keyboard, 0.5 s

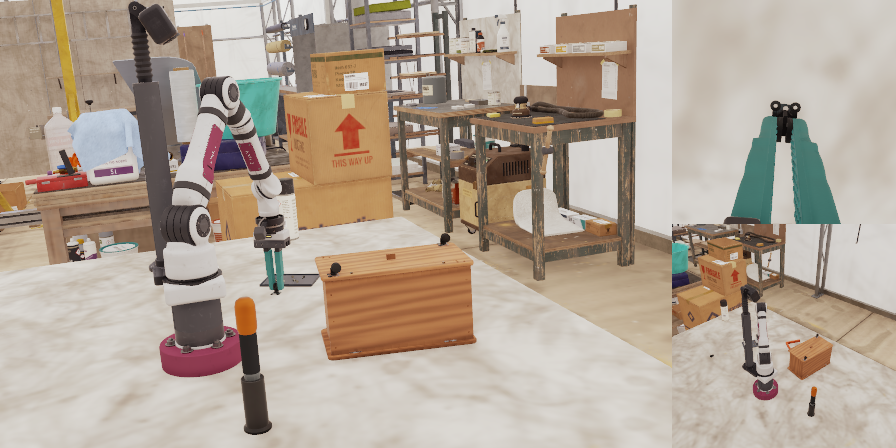R -191 549 1772, 0 100 0, -95 0 31, 11. Camera 608, -2 22 97, 100 8 0

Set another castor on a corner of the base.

> d35 r86 s49 e21 x11
